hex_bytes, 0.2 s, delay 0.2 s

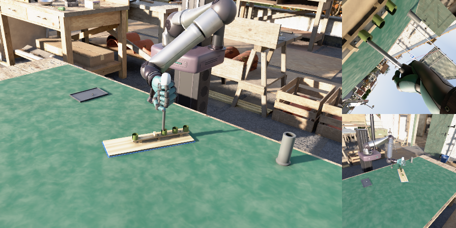R -21 439 945, -34 5 -94, 94 8 -33, 0, tips 35 65 102, 20 39 67, 6 37 67, -9 32 64, -22 31 61. Base. Camera 604, 2 44 90, 100 -5 0

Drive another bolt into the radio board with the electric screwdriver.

81580A803800800800FFF8008008008008008007EE800800800800800800800800800800800
